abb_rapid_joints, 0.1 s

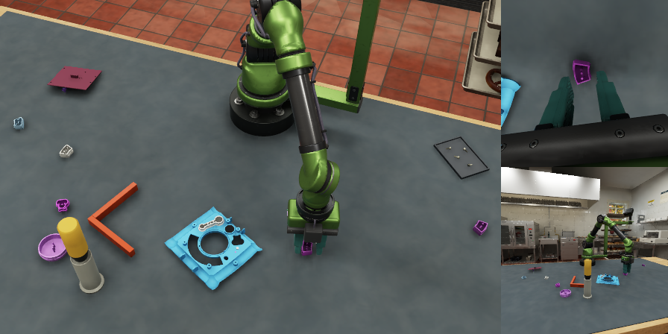R joints -22 35 13 102 -24 52 9, 365 227 34, 0 0 -100, -30 96 0, 32. Camera 990 333 993, -61 -23 -76, -35 94 0
MoveAbsJ [-22.1,34.6,12.6,102.3,-23.8,51.6,9.1], vmax, fine, tool0;
g_MoveTo 31.9;

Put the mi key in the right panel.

MoveAbsJ [-22.4,35.7,12.3,102.8,-23.7,49.7,10.0], vmax, fine, tool0;
